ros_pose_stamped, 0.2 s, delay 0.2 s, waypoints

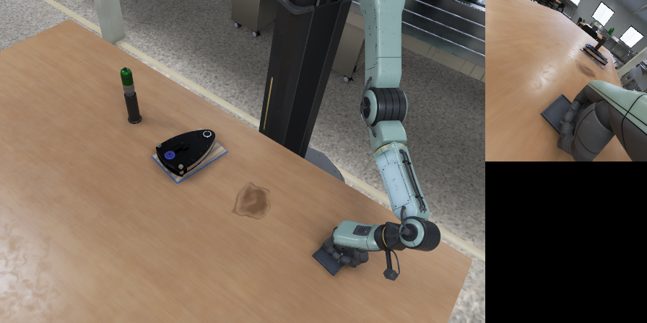R 550 -332 1, 2 -3 -100, -90 -43 0, 0, tips 22 45 128, 25 64 131, 8 52 82, -14 49 73. Base. Camera 795 -870 998, -52 37 -77, 50 86 7
pose: {position: {x: 0.5505, y: -0.3317, z: 0.0013}, orientation: {x: 0.845, y: -0.535, z: 0.017, w: 0.009}}
gripper: {position: 0.0000}
thumb: {thumb_x: 0.0222, thumb_y: 0.0448, thumb_z: 0.1278}
index: {index_x: 0.0250, index_y: 0.0637, index_z: 0.1305}
middle: {middle_x: 0.0080, middle_y: 0.0524, middle_z: 0.0818}
ring: {ring_x: -0.0136, ring_y: 0.0492, ring_z: 0.0727}
base: {forward: 0.0000, left: 0.0000, turn_left: 0.000}

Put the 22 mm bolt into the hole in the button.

pose: {position: {x: 0.5502, y: -0.3308, z: 0.0042}, orientation: {x: 0.845, y: -0.535, z: 0.018, w: 0.008}}
thumb: {thumb_x: 0.0233, thumb_y: 0.0477, thumb_z: 0.1270}
index: {index_x: 0.0260, index_y: 0.0603, index_z: 0.1288}
middle: {middle_x: 0.0080, middle_y: 0.0534, middle_z: 0.0801}
ring: {ring_x: -0.0136, ring_y: 0.0494, ring_z: 0.0720}
base: {forward: -0.0002, left: 0.0000, turn_left: 0.000}
